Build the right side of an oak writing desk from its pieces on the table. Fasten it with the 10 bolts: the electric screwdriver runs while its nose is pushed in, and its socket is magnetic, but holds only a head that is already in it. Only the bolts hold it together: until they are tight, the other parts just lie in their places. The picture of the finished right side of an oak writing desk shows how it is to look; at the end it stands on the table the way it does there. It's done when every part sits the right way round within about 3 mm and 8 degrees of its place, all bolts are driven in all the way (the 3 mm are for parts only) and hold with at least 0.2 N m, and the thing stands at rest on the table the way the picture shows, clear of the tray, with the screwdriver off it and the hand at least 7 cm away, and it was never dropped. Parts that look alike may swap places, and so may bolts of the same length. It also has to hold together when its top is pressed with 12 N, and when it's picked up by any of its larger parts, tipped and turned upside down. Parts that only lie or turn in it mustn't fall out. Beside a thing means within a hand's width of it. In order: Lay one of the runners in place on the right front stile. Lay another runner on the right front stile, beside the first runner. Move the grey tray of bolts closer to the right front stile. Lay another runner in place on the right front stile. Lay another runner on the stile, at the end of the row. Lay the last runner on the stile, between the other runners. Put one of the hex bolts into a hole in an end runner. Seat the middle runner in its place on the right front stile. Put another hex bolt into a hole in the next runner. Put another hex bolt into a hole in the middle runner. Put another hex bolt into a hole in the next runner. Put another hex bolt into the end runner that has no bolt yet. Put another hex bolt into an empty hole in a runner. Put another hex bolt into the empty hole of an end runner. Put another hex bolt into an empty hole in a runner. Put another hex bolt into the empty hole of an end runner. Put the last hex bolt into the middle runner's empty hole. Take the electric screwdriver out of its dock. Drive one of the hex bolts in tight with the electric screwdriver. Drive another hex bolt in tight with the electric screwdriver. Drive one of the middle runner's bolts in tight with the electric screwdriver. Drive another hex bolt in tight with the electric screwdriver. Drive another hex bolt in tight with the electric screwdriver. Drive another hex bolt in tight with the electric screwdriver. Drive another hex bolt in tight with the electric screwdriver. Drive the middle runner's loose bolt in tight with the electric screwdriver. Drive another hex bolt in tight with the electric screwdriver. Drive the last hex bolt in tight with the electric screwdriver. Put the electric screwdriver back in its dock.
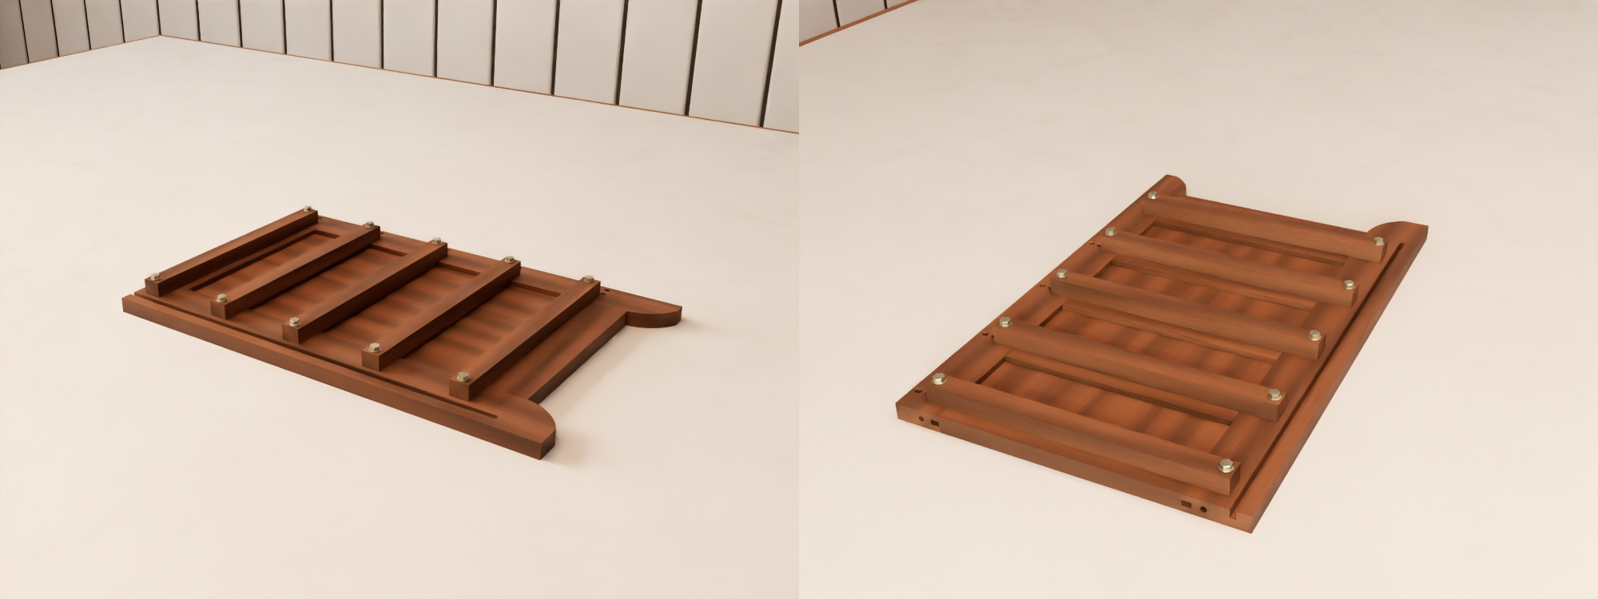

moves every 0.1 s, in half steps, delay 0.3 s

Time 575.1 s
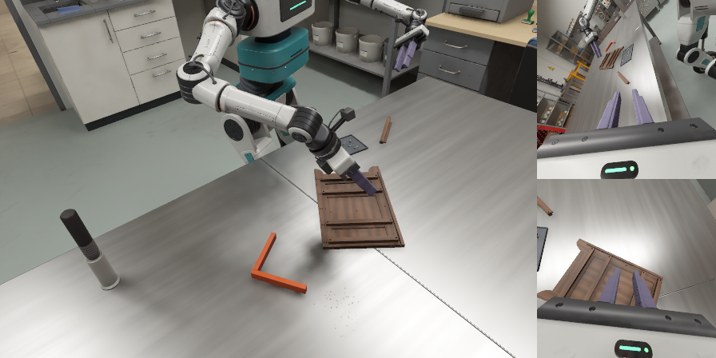C540 R553654428558581509532488406027e450590455 L615646581458540418447562558027e586599679

R537502598490476516500
R535500600490476516500
R537496598491478515500
R536496597491478515500
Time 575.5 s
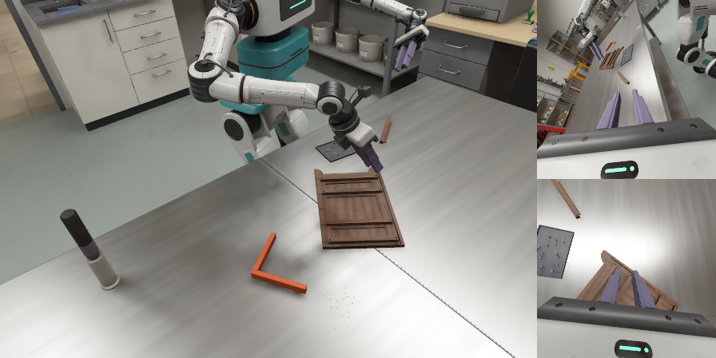C540 R562654449546588513550487414027e460590454 L615646581458540419447562558027e586598679

R536498594491476515500
R535500592491476515500e587494513
R536500594491478515500
R536502594491478515500
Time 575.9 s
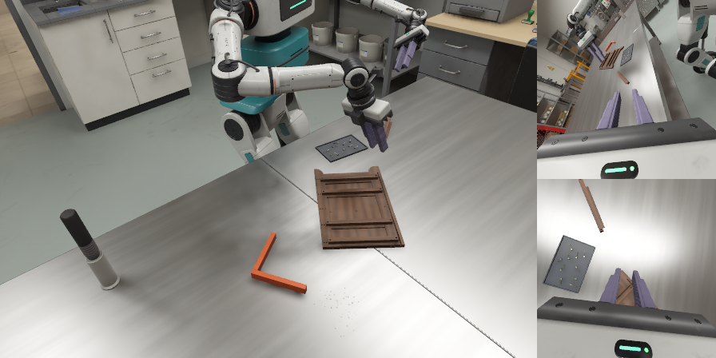C540 R570653471533593513565487425027e476591456 L615646581458540419447562558027e586598679

R534504595491478515500
R533510596491478515500
R534516595491478515500
R533524586490478513500
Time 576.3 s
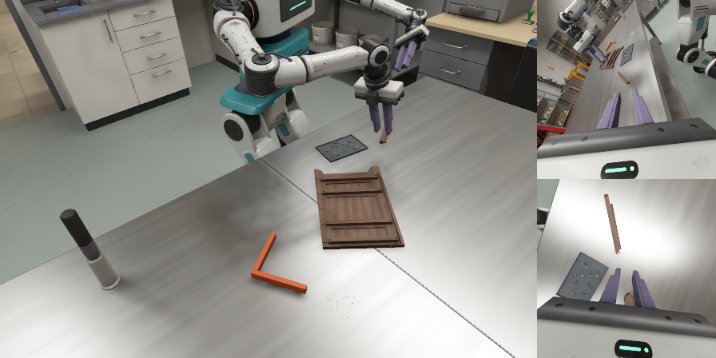C540 R578654492520597510579490439027e497589462 L615646581459540418447562558027e586599679

R527530573491480512500
R521540555493484511500
R514550537493486508500
R509550521495488507500
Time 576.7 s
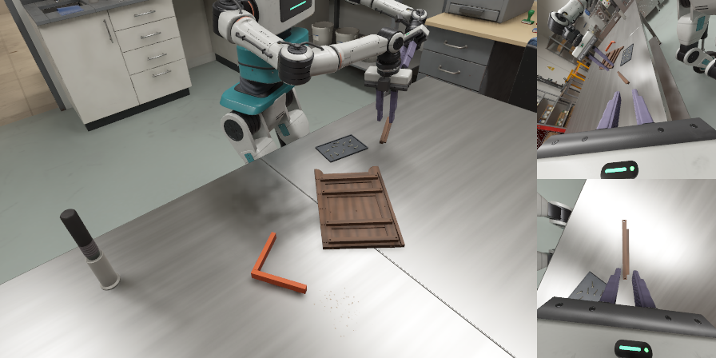C540 R585658512508600505589496454027e516590475 L615646581458540419447562558027e586599679

R503544508498492504500
R501534502498496501500
R500526500
R503516500500498500500
